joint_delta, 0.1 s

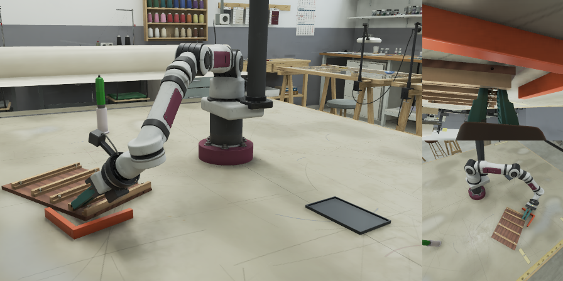R joints -46 79 49 -80 95 -80, 470 223 28, 40 -70 -60, 87 50 0, 12. Camera 574 1058 379, -43 -87 -26, -90 44 0

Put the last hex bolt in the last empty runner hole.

R500499502500498502509
